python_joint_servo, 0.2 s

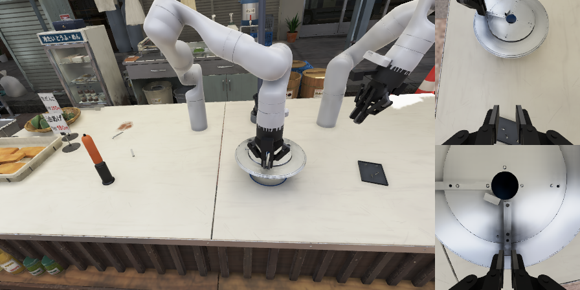R joints 5 56 -59 78 47 73 98, 515 -25 131, -1 0 -100, 26 97 0, 9. L joints -56 41 -86 104 25 64 55, 434 253 251, 0 -34 -94, -100 0 0, 23. Camera 1041 -112 574, -81 -11 -58, -8 99 -8
right.servo_j([0.094, 0.973, -1.036, 1.360, 0.829, 1.272, 1.715])
right.gripper.move(0.009)
left.servo_j([-0.976, 0.716, -1.499, 1.815, 0.443, 1.124, 0.963])
left.gripper.move(0.023)

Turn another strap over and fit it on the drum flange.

right.servo_j([0.089, 0.964, -1.035, 1.385, 0.836, 1.255, 1.707])
right.gripper.move(0.000)
